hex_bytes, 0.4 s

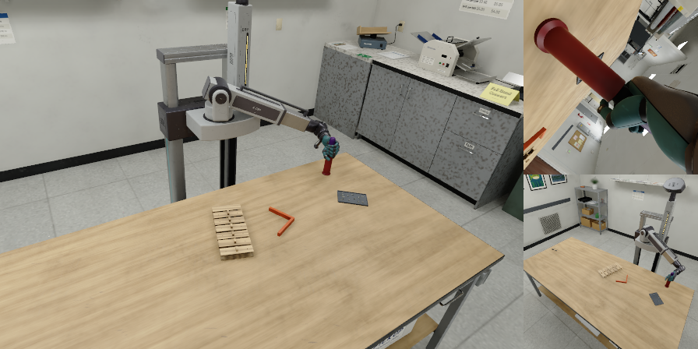R 405 917 1606, -42 9 -90, 91 13 -40, 0, tips 36 57 108, 19 35 82, 5 30 78, -8 26 73, -20 30 72. Base. Camera 1815, 4 55 84, 100 -6 0

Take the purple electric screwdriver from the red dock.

7257E77F4800800800FFF7F88217DD8008008008017FF7EF8017F87D58157FD7DA800800800
